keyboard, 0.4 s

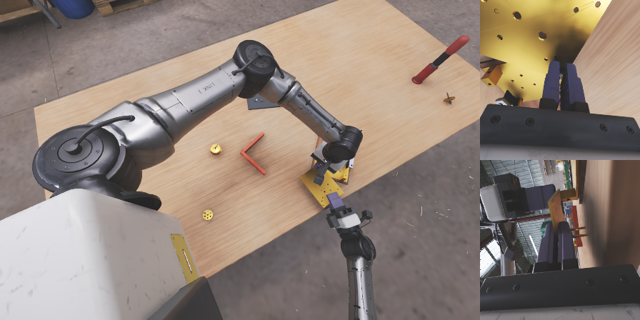R 324 662 127, -30 -1 95, 0 100 1, 3. L 293 643 239, 0 100 -1, -72 0 70, 6. Base. Head 62 68. Camera 701, 0 93 37, 100 0 0

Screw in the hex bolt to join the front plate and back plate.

R> x2 L> e50 x1
